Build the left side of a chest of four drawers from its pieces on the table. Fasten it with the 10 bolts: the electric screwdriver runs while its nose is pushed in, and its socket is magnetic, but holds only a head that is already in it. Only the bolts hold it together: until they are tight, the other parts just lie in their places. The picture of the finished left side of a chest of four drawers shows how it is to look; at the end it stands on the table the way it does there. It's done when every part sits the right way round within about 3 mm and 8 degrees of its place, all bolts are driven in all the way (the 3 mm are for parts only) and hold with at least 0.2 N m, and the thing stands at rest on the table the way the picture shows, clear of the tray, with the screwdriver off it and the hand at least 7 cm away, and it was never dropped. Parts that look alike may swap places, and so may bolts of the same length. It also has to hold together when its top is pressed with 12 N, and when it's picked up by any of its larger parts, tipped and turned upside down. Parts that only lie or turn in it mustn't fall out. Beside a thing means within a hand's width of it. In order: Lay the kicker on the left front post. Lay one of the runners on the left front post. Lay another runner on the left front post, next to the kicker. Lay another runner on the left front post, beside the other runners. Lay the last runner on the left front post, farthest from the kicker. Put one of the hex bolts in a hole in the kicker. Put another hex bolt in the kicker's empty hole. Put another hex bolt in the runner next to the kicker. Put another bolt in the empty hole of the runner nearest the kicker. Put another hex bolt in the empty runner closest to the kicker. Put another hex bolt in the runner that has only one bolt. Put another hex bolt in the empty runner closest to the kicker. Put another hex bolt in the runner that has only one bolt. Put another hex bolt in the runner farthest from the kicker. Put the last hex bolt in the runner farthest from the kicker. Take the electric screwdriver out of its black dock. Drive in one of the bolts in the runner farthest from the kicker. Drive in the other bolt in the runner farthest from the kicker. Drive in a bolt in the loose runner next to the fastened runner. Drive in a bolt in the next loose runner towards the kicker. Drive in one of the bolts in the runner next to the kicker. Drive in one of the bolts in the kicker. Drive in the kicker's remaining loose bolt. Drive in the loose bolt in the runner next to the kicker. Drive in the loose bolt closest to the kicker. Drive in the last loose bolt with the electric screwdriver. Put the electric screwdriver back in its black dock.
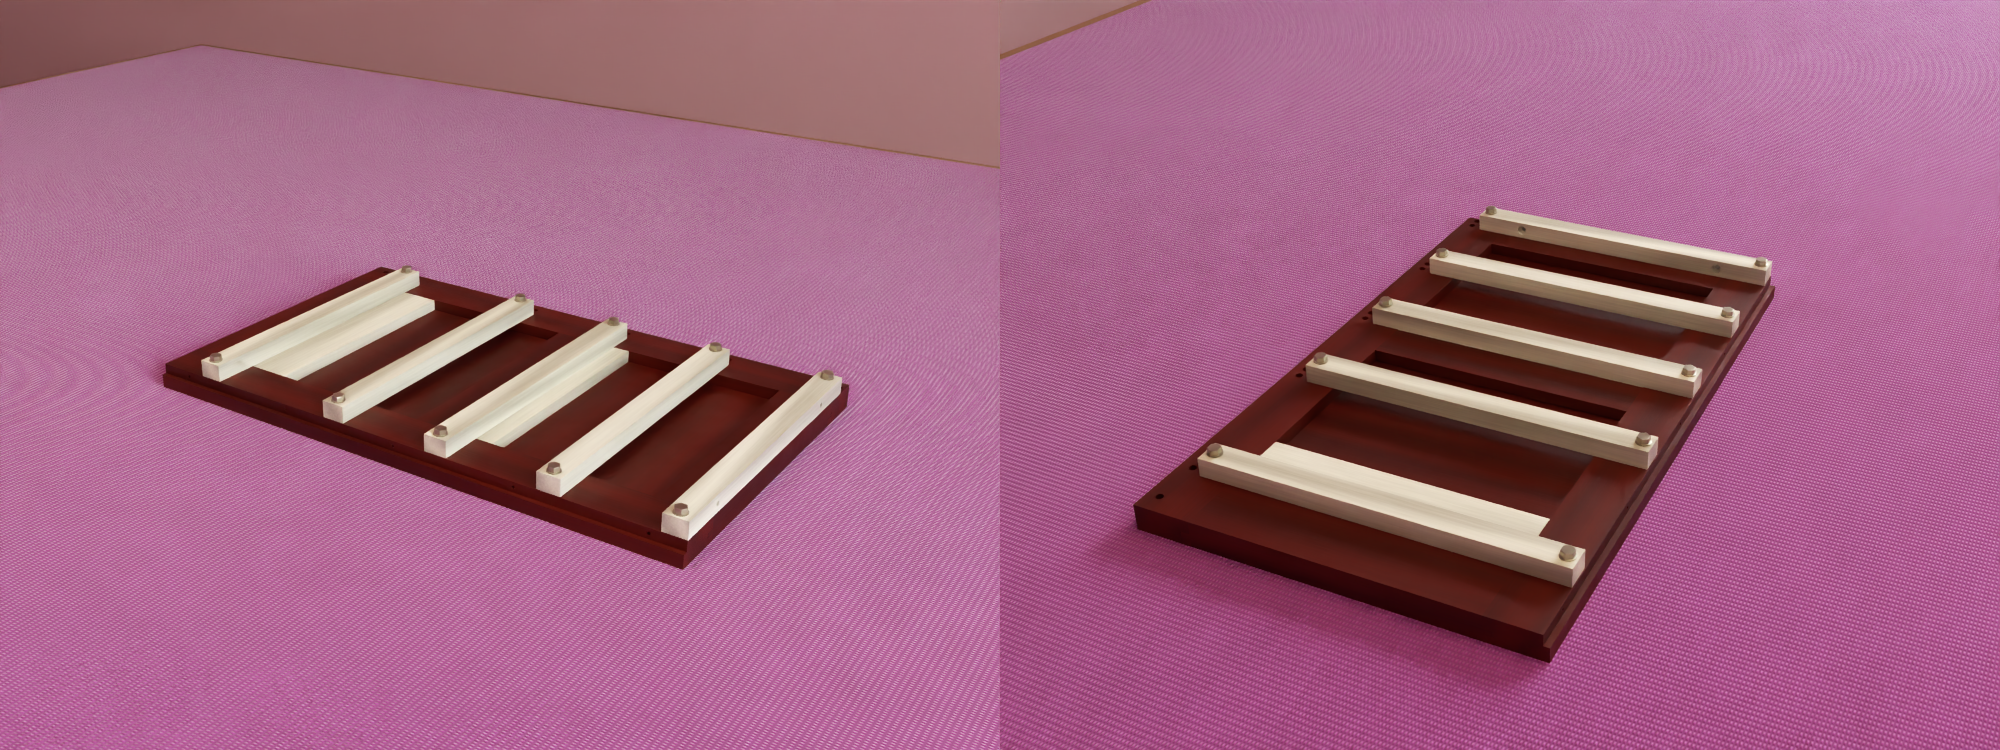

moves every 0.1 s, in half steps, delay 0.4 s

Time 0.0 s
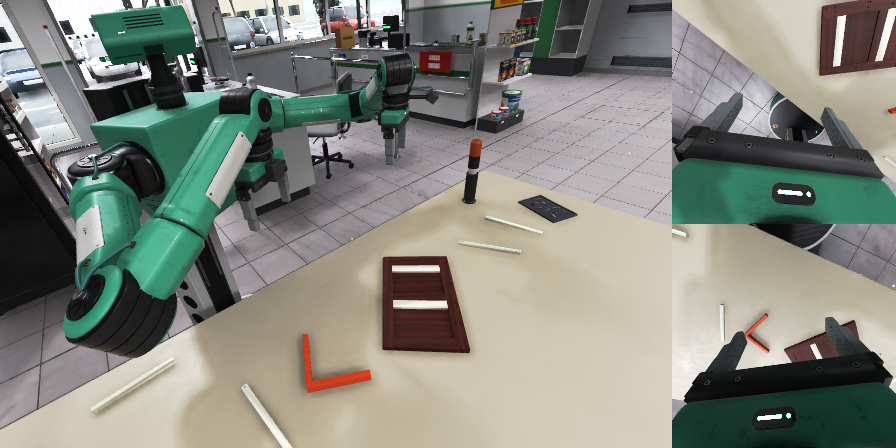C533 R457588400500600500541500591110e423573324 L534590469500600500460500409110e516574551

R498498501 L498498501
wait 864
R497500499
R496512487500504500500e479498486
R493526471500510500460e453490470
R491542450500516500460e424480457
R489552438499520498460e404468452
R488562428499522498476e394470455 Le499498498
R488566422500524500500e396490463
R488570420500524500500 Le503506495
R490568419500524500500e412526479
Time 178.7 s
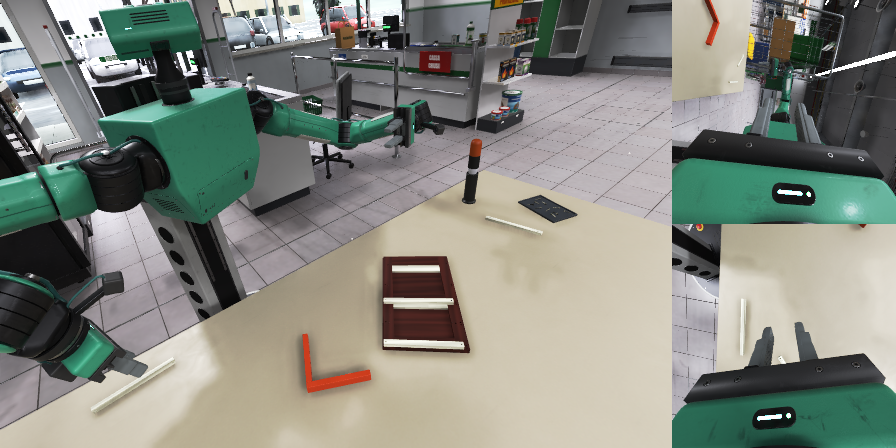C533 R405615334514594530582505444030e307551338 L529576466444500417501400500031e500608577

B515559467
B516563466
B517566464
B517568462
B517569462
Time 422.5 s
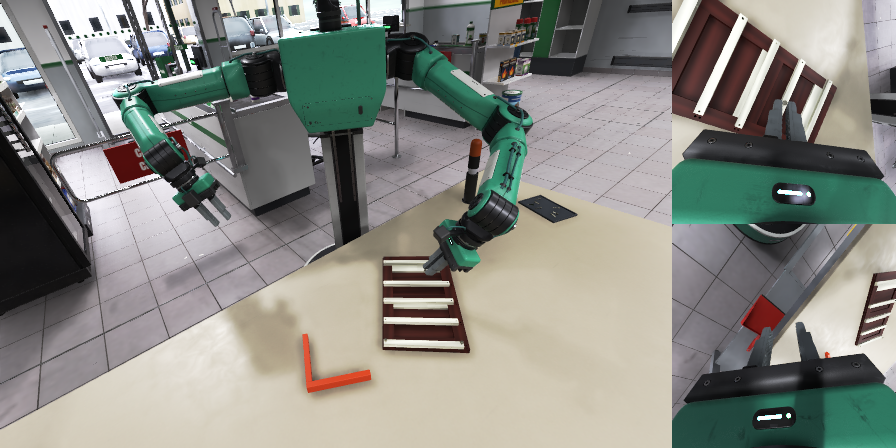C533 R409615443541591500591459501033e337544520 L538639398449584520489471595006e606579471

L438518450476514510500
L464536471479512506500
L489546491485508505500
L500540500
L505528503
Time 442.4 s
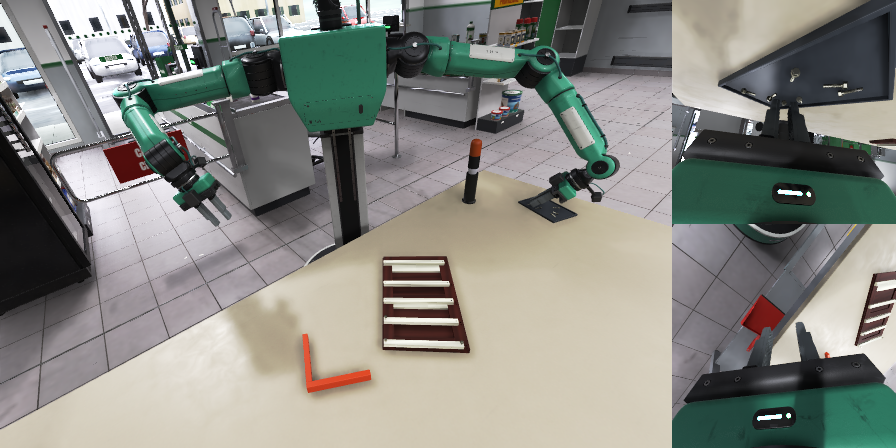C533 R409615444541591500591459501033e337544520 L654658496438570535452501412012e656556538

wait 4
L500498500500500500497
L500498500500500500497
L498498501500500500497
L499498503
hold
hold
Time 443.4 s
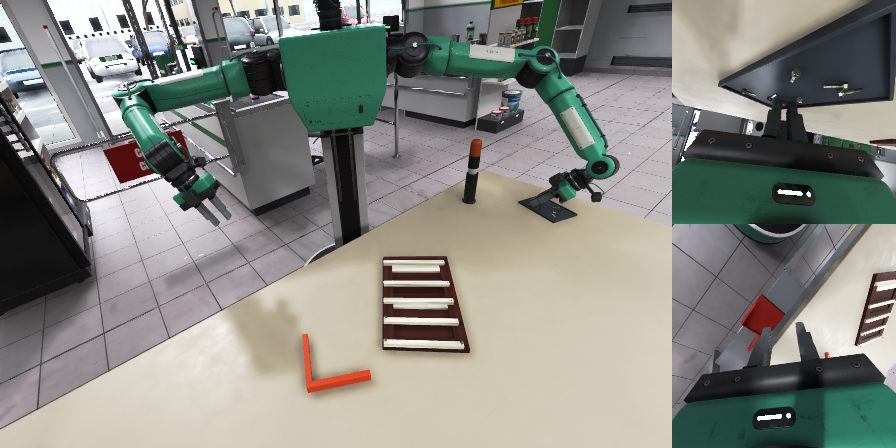C533 R410615444541591500591459501033e337544520 L654658496438570535452501412008e656556538

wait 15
L498490501
L499468503499500496500
L494450494500500492500
L475444474497498484500
L456450453497496478500
L443462436497496476500
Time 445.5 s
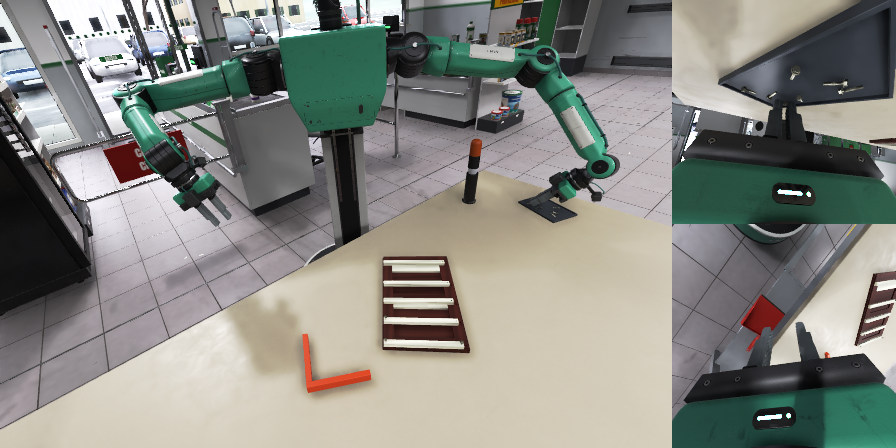C533 R410615443541591500591459501033e337544520 L654655496439571535452502412006e657553539

L435476424497498476500
L433484420496498474500
L433486420496496474500
L433488420494494475500
L433490420494494475500
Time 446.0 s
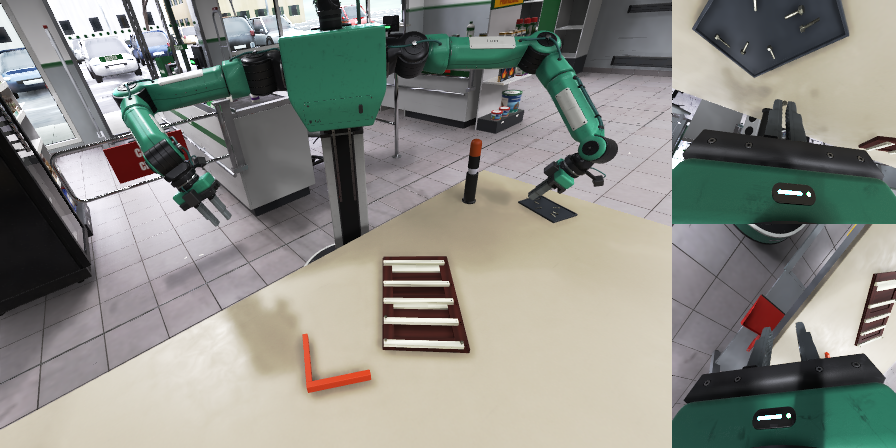C533 R409615444541591500591459501033e337544520 L644644485452581532455508411006e658546542

L431488419494496475500
L433490420494496475500
L434490422492496475500e476536430
L433492420492494473500
L432492421492494473500
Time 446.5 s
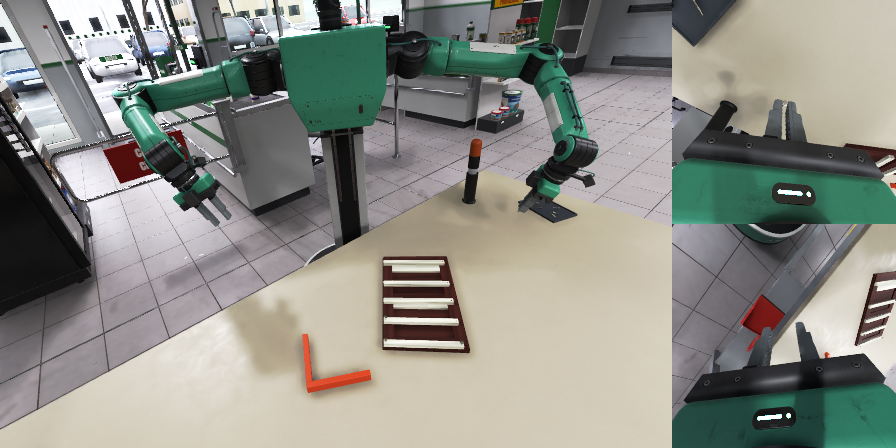C533 R409615444541591500591459501033e337544520 L626641462472592527461514409006e656553533

L432494423492496475500
L432494421492496475500
L432494421492496475500e444526406
L432494421490494476500
L433494420490494474500
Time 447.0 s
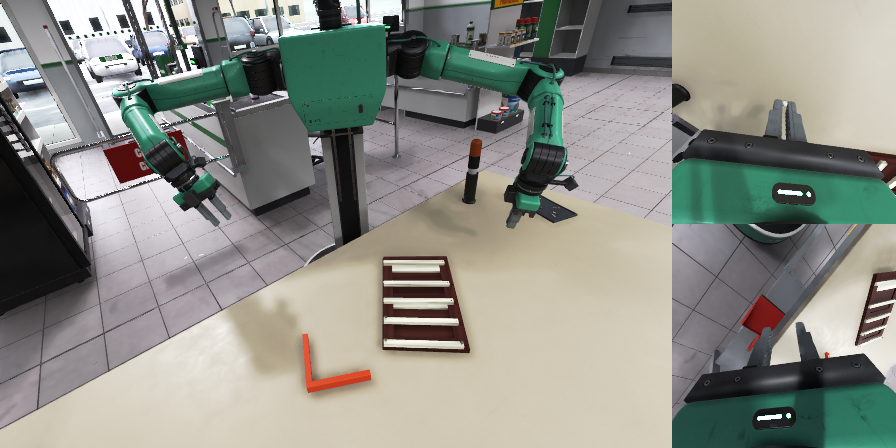C533 R409615444541591500591459501033e337543520 L606639438496598519470517406006e647565510

L432496421490496474500
L432494421489496476500
L432494423489496476500
L432496421488496474500e403500417
L435498419488496474500
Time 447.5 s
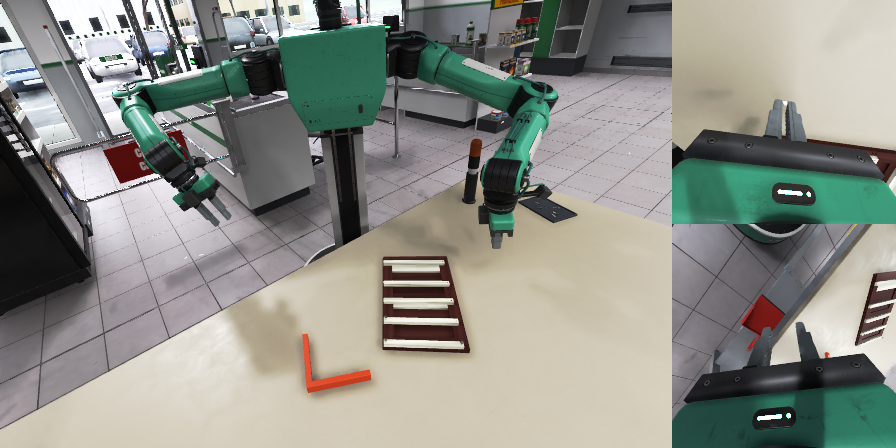C533 R409615444541591500591459501033e337543520 L587638416519598512478515404006e629571486

L435500419489496476500
L436502421489496476500
L437506423487496477500
L437510423487498477500
L446520435487498479500
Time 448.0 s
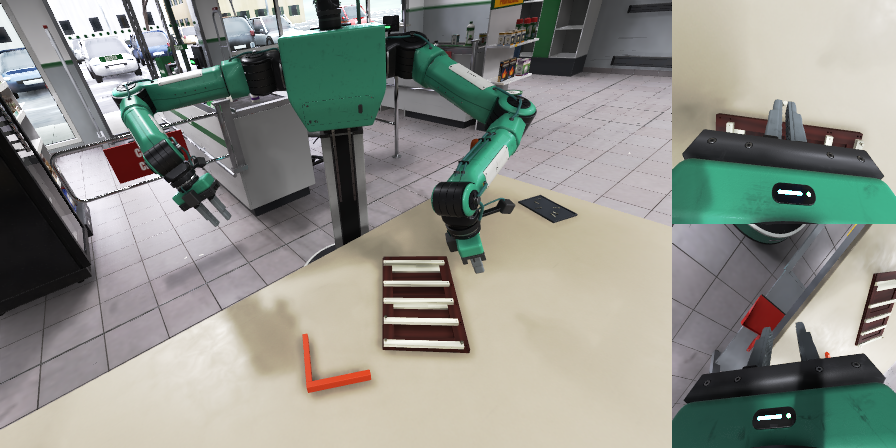C533 R409615443541591500591459501033e337543520 L569638394540592503486510402006e603572466

L465538463488498483500
L487548485490500486500
L499546498
L505534503
L505516503500500500500
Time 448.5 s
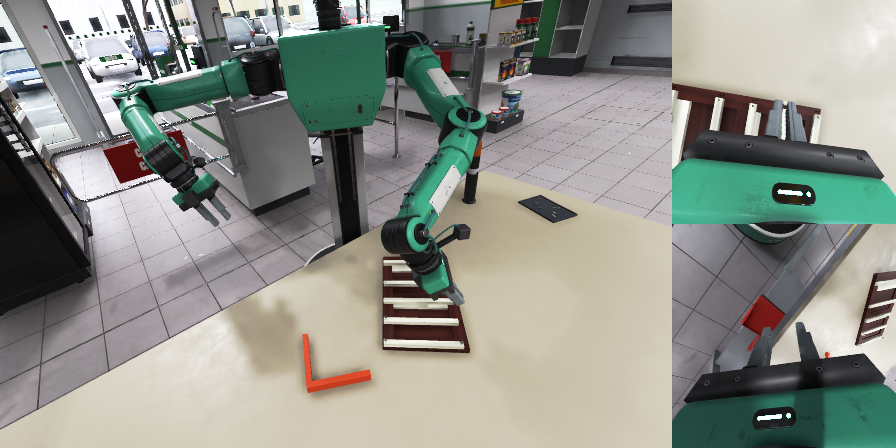C533 R409615443541591500591459501033e337543520 L554641377556583496490502401006e574572456

hold
hold
hold
hold
hold
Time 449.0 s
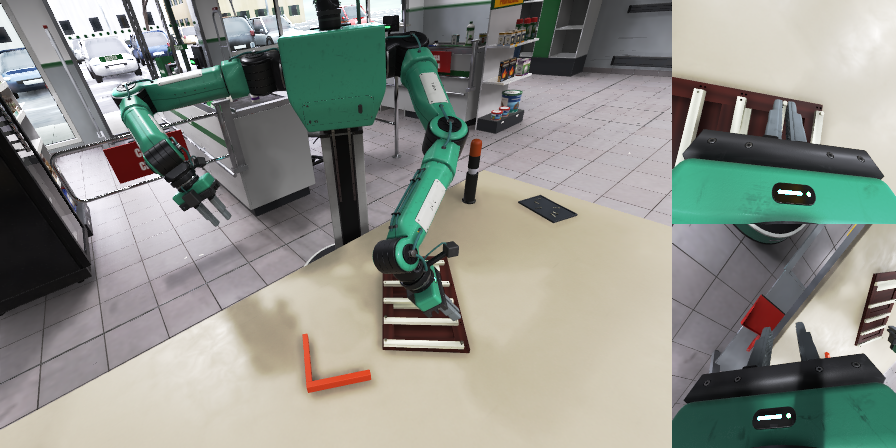C533 R409615443541591500591459501033e337543520 L553650376560580494490500400006e563577457

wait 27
L501500504
L499504504
L499506504
L499504504
L501502504
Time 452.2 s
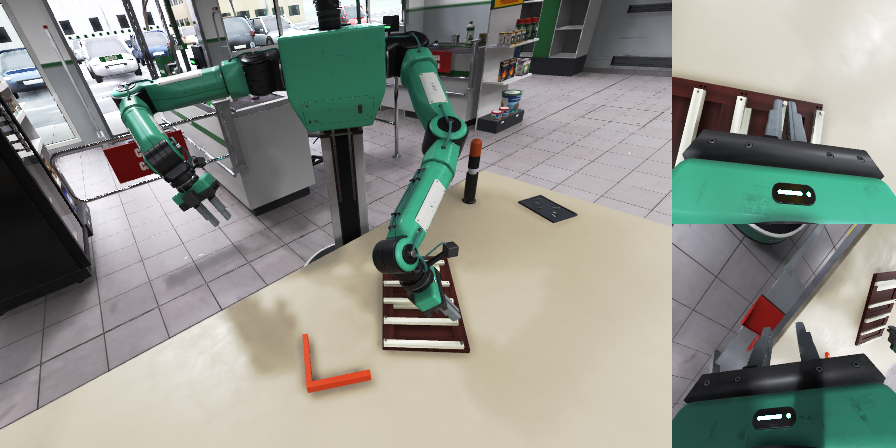C533 R409615444541591500591459501033e337543520 L553650376560580494490500400006e563577457

L501502504
hold
hold
L503498503
L503500503
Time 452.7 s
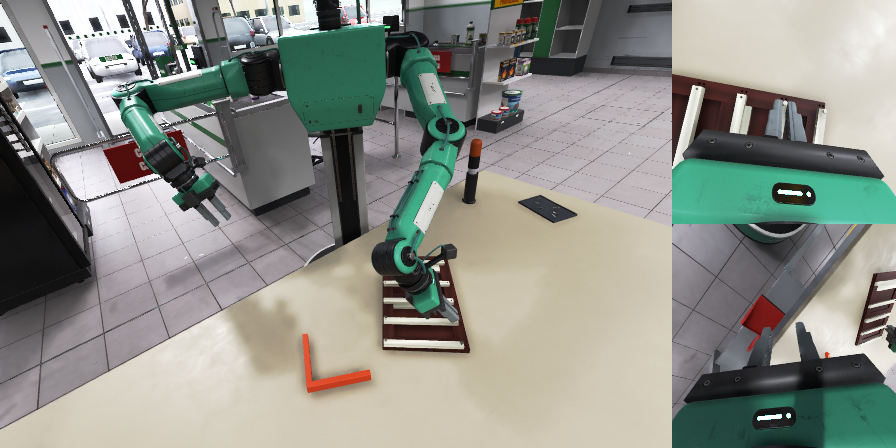C533 R409615444541591500591459501033e337543520 L552652376560580494490500400006e562577457

L503502503
L501504504
hold
hold
L503498501
hold
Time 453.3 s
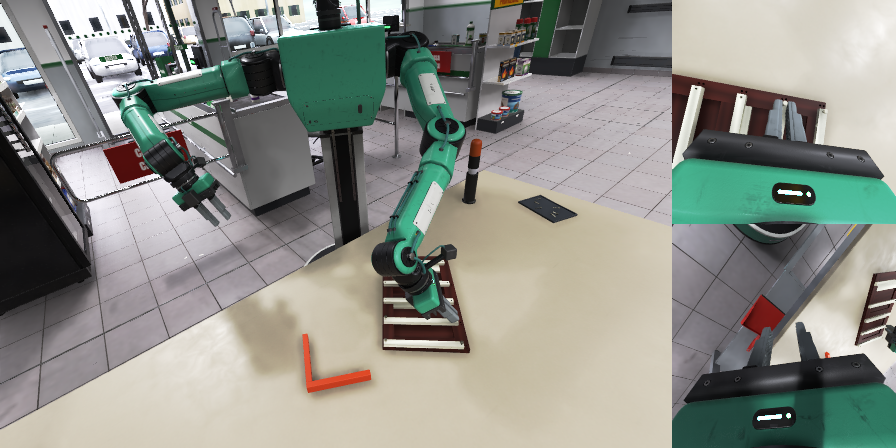C533 R409615444541591500591459501033e337543520 L552652376560580494490499400006e562578457

hold
L501498504
hold
hold
hold
hold
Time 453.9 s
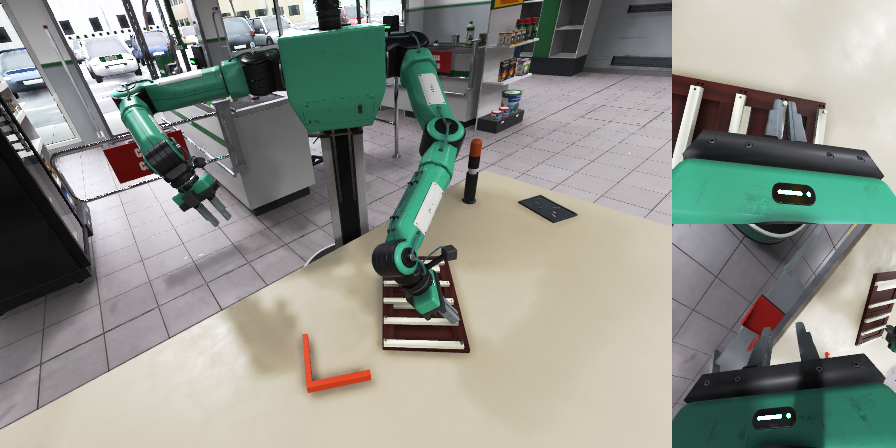C533 R409615443541591500591459501033e337543520 L552652376560580494490500400006e562578457

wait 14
L501496504
L501494504
hold
hold
L501500504
hold
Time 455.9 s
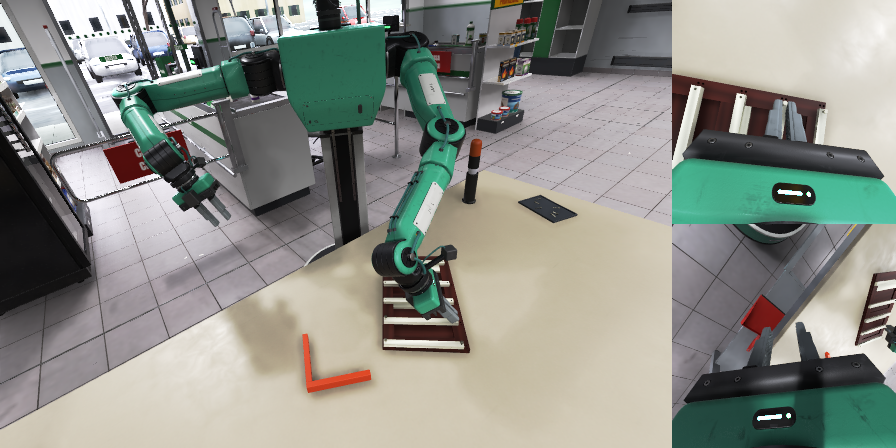C533 R409615444541591500591459501033e337543520 L552652376560580494490500401006e562578457

L501500504
hold
L503500503
hold
L503502503
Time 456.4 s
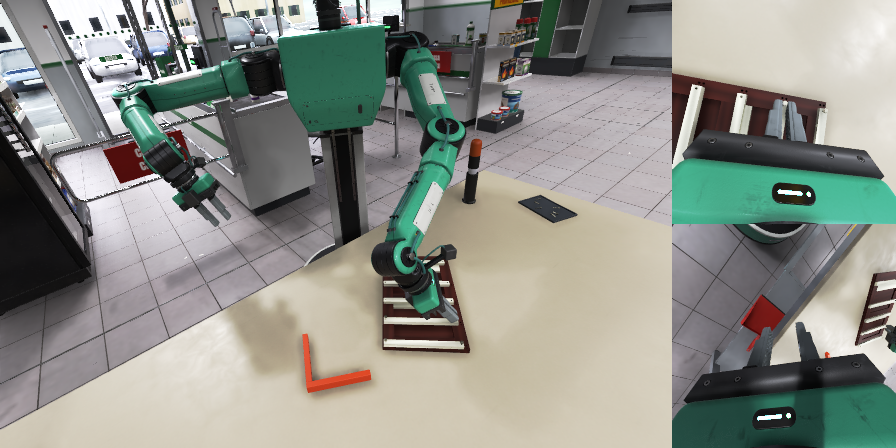C533 R409615444541591500591459501033e337543520 L552652376560580494490500400006e562578457

L503504503
L503506503
L503498503
hold
hold
hold
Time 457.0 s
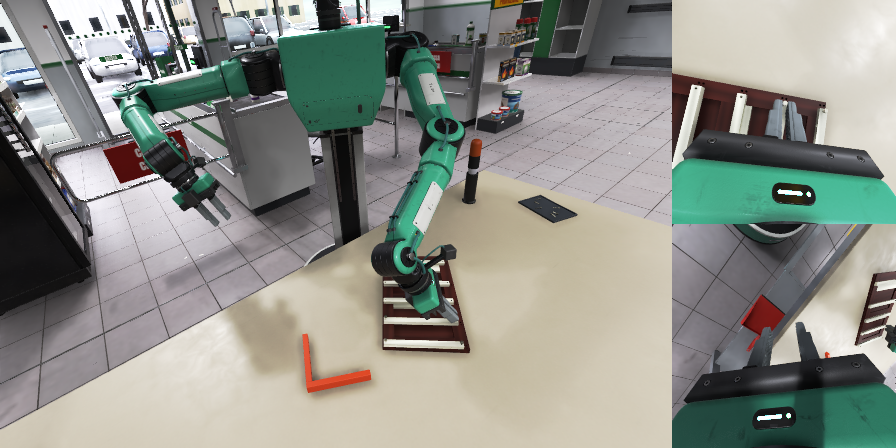C533 R409615444541591500591459501033e337543520 L552652376560580494490499400006e562578457

hold
L501498502
hold
hold
hold
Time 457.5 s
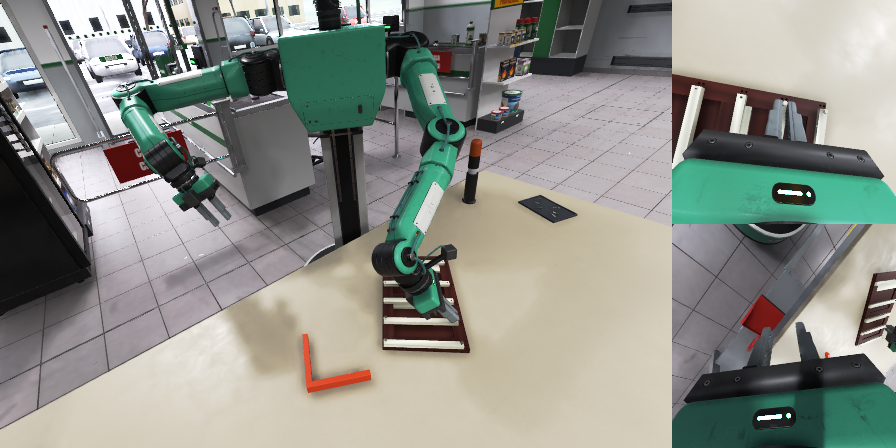C533 R409615444541591500591459501033e337543520 L552652376560580494490500400006e562578457

hold
hold
hold
hold
hold
hold
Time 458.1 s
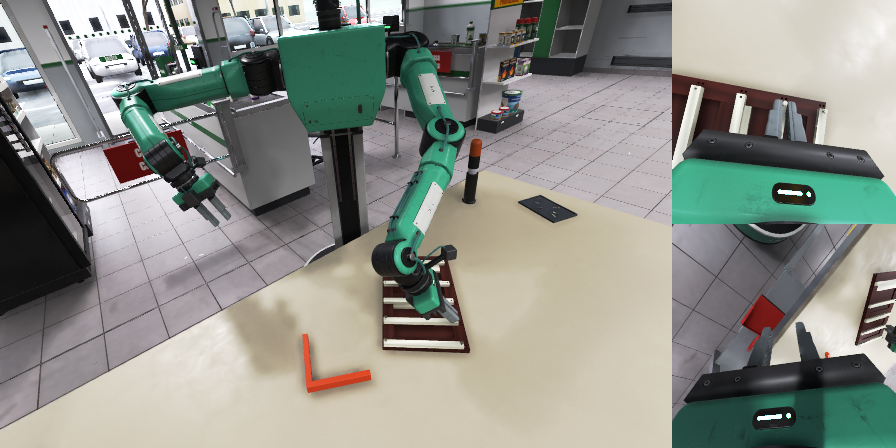C533 R409615444541591500591459501033e337543520 L552652376560580494490500400006e562578457

hold
hold
hold
hold
hold
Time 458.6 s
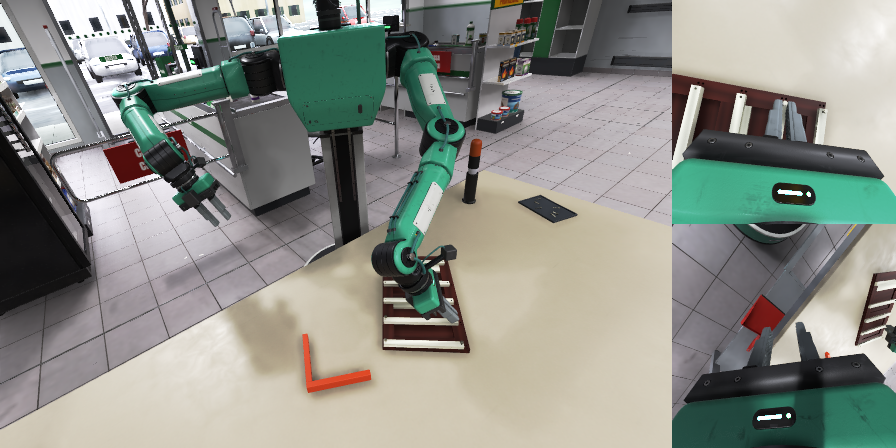C533 R409615444541591500591459501033e337543520 L552652376560580494490500400006e562578457

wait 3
L501496504
hold
L503496501
hold
L503498503
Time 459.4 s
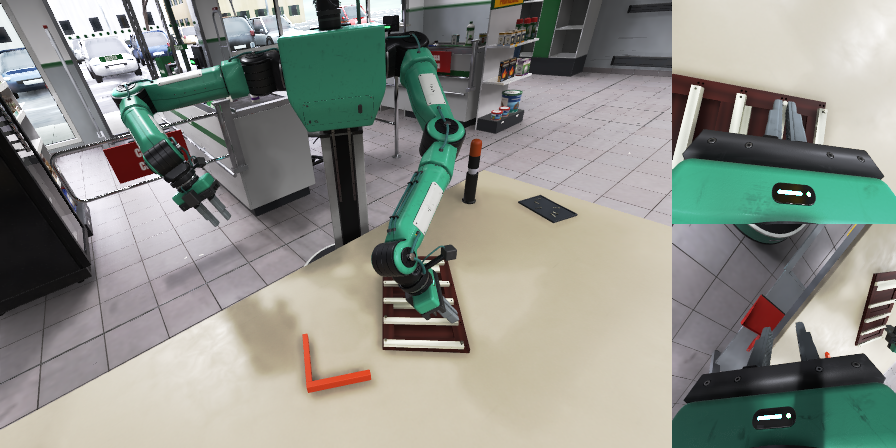C533 R409615444541591500591459501033e337543520 L552652376560580494490500400006e562578457

L502500506
hold
L503500503
L503500501
L501502502
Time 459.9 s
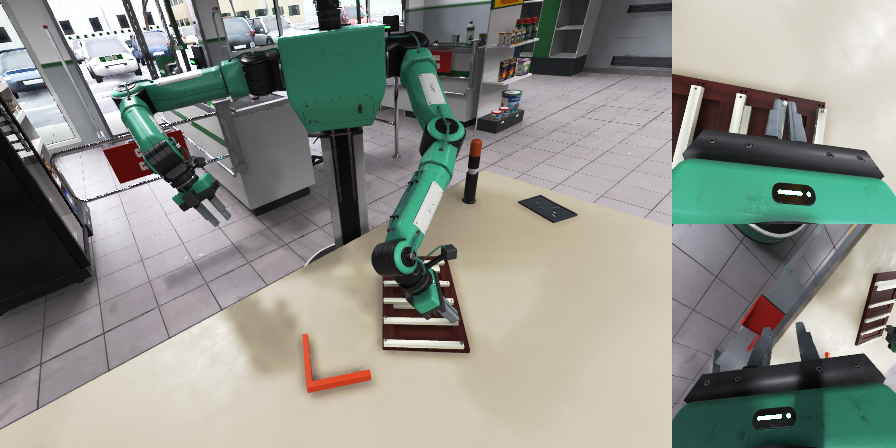C533 R409615444541591500591459501033e337543520 L552652376560580494490500400006e562578457

L501502504
L501502504
hold
hold
hold
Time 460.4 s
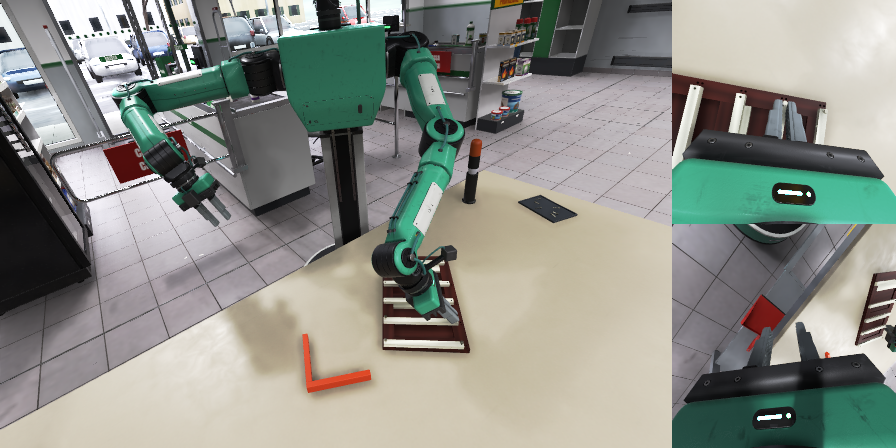C533 R409615444541591500591459501033e337543520 L552653376560580494490500400006e561578457

hold
hold
hold
hold
hold
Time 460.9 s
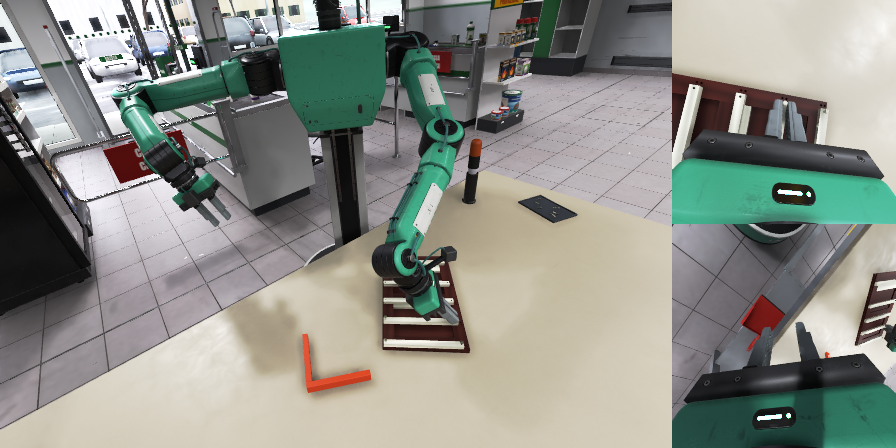C533 R409615444541591500591459501033e337543520 L552653376560580494490500400006e561578457

hold
hold
hold
hold
hold
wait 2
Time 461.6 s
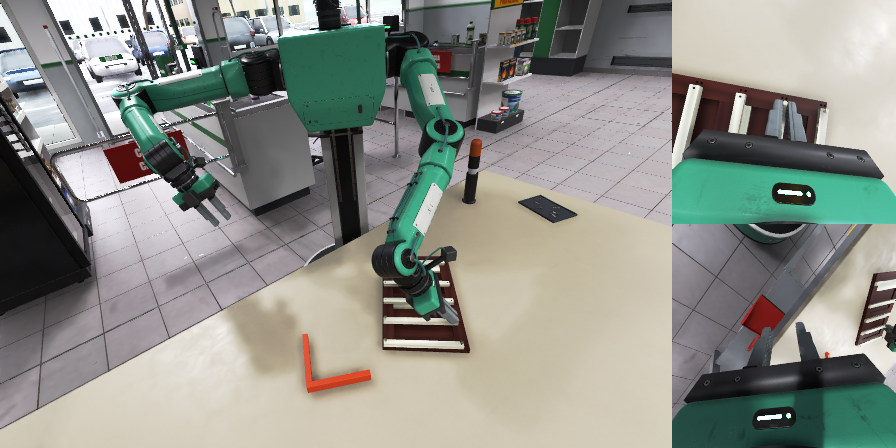C533 R409615444541591500591459501033e337543520 L552653376560580494490500400006e561578457

hold
hold
hold
hold
hold
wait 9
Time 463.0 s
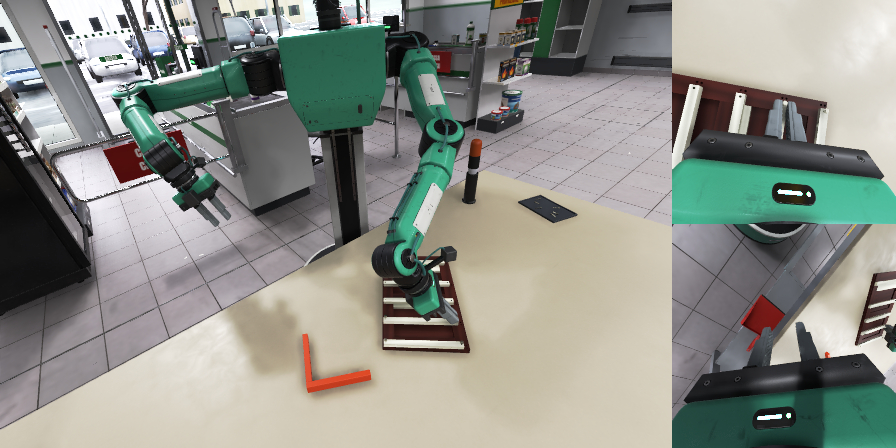C533 R409615444541591500591459501033e337543520 L552653376560580494490500400006e561578457

hold
hold
hold
hold
hold
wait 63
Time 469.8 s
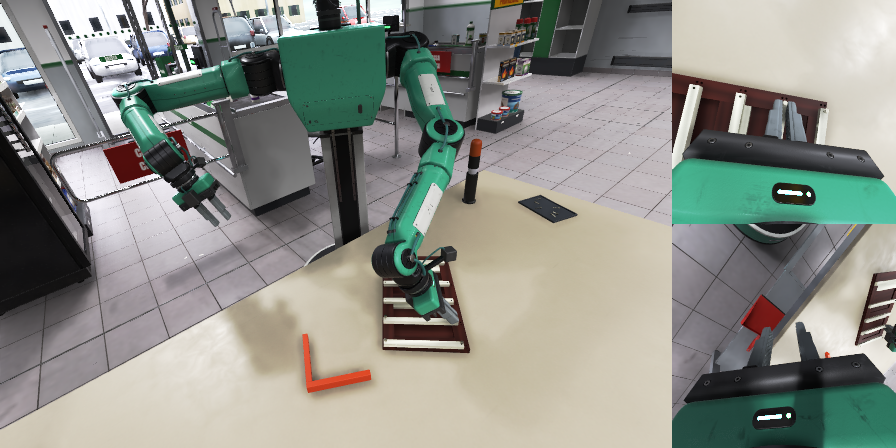C533 R409615444541591500591459501033e337543520 L552653376560580494490500400006e561578457

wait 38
L501498504500500500507
hold
hold
hold
L503484503501500502500
L503462503501500504500
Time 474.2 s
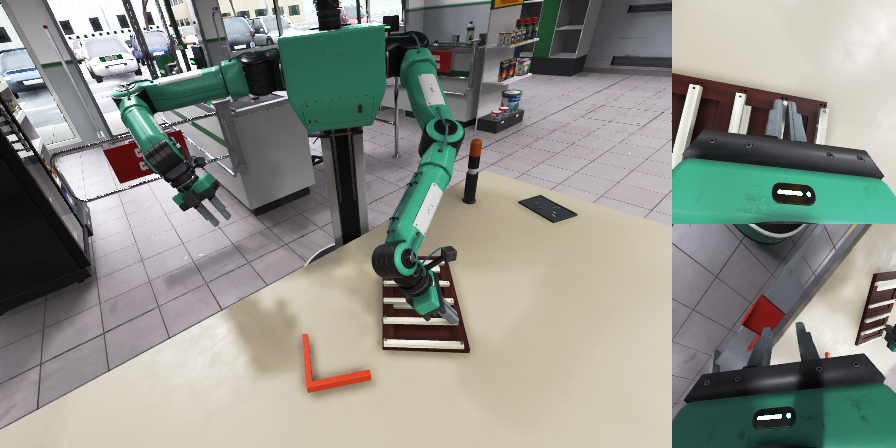C533 R409615444541591500591459501033e337543520 L552653376560580494490500400012e561578457

L517448514505502509500
L536450535509502516500
L558460553513502521500
L573476567513504523500e630494535
L581488578513504523500
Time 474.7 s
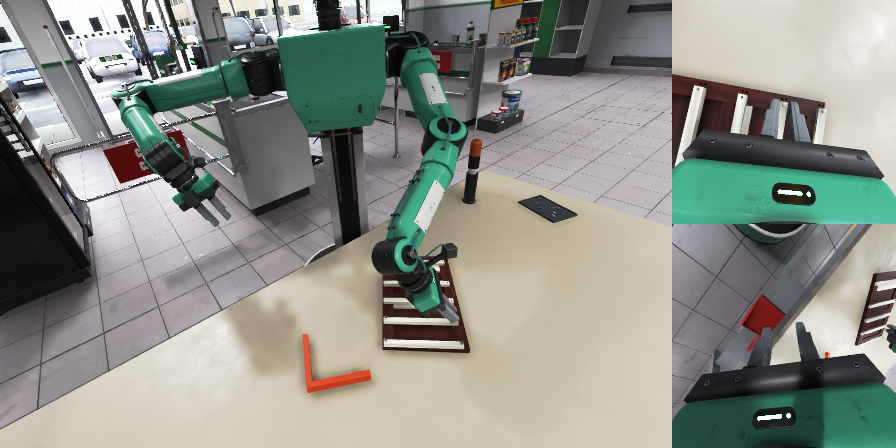C533 R409615443541591500591459501033e337543520 L552648376559581494490500401013e569576457

L579494580513504523500
L581496580514504525500
L583498579512504526500
L583498579512504526500
L582498577512504526500e586486574
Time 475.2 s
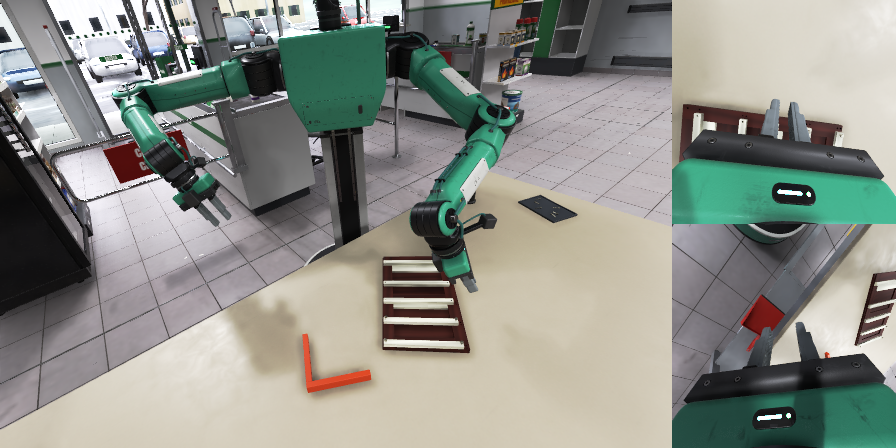C533 R409615444541591500591459501033e337544520 L567641390544590500485508401013e597575464

L582500577512504526500
L581500578511504524500
L579500580511504524500
L579498578510504526500
L579498578508504527500
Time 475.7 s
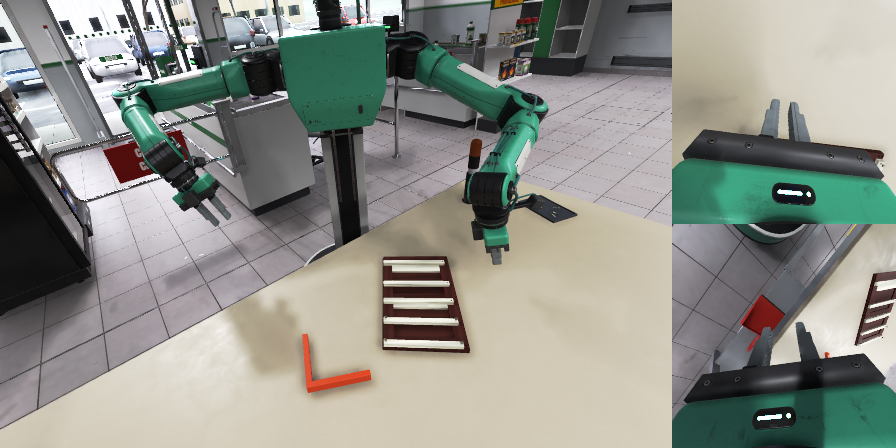C533 R409615444541591500591459501033e337543520 L589640410523597509479514403013e625574483

L578498576508504525500
L580500576508506525500
L578502576508506527500
L576502577508504525500
L577500574508504525500
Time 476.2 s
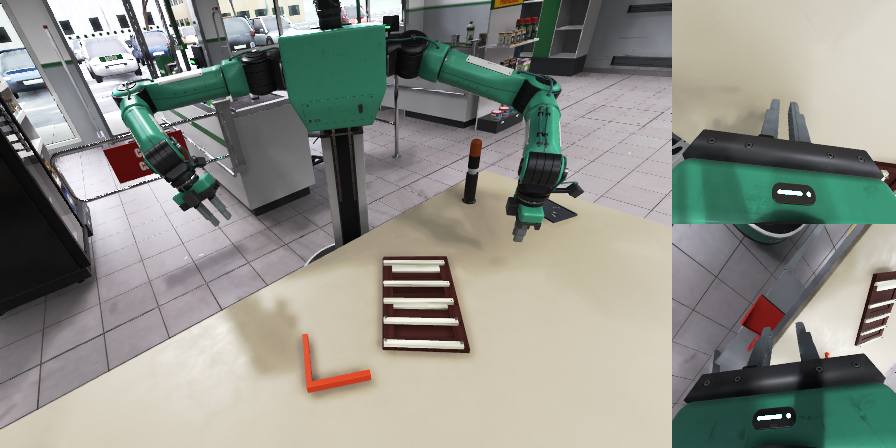C533 R409615444541591500591459501033e337543520 L610640430501598518471517406013e643568506

L580500576506504525500
L578500576506504525500
L577502579506504525500
L579504578506504525500
L578506576506504525500
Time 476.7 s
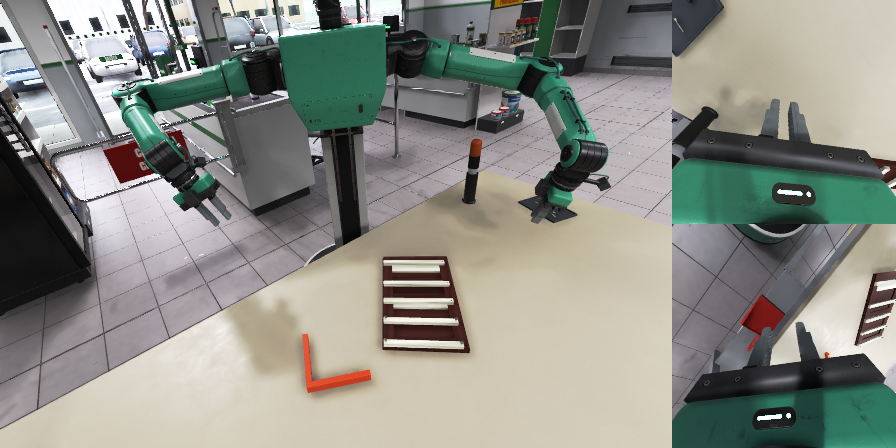C533 R409615444541591500591459501033e337543520 L634641452476594526461515409013e654558528

L578506576504504526500
L576508577504504526500
L576512575503504524500
L559524561503504522500e491532478
L533542538502504520500
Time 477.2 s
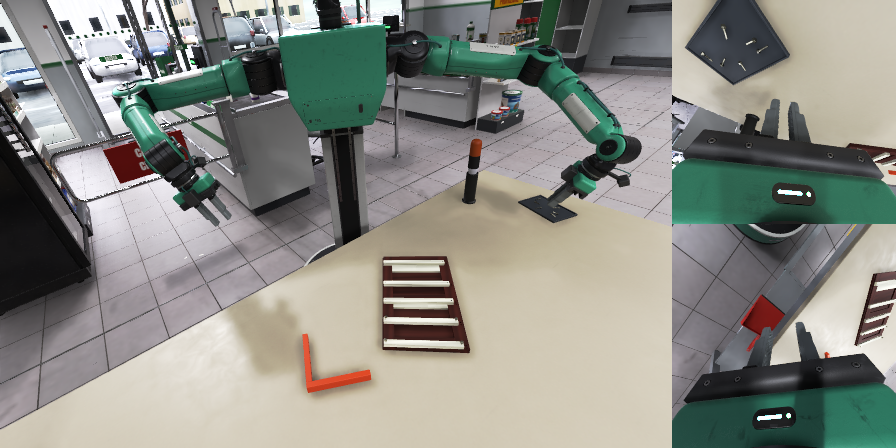C533 R409615444541591500591459501033e337543520 L653642471458585531456510411013e656554535

L514548517502502514500
L502544508
L499528503503502501500
L499512503500502500500
hold
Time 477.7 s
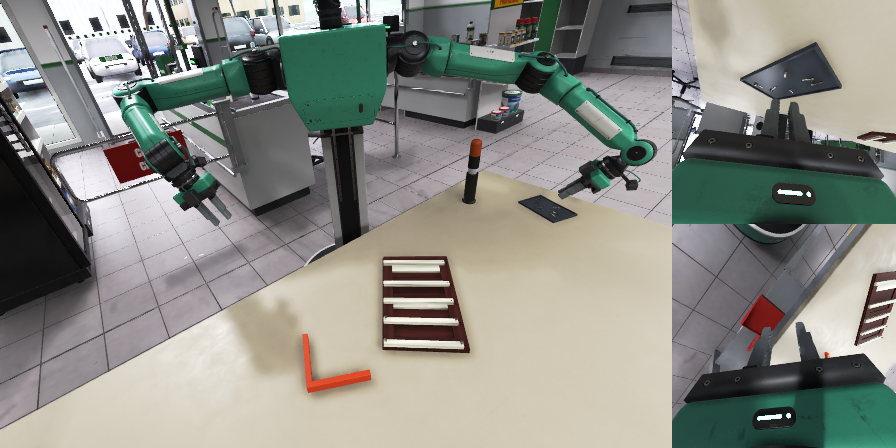C533 R410615444541591500591459501033e337543519 L670649487439571535452501413013e653564530

hold
hold
L498498501
hold
hold
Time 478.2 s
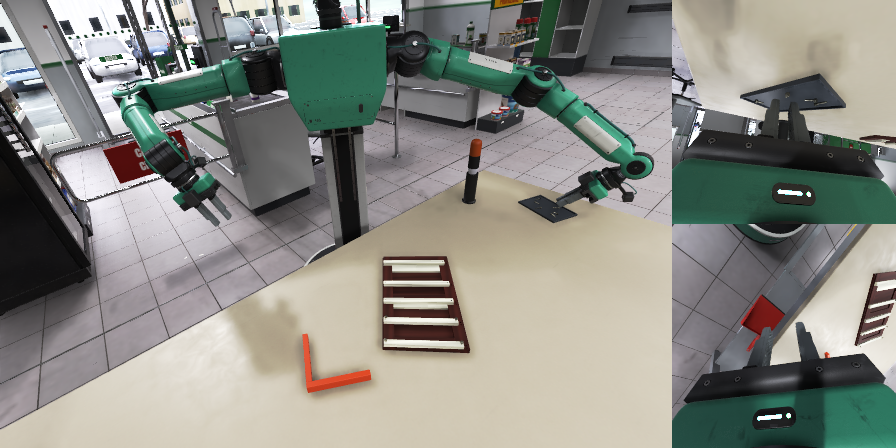C533 R410615444541591500591459501033e337543519 L671654488438570535451501413013e651568528

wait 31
L498500501
L498504501500502500500
L498508501
L498508501
L498506501
L498504501
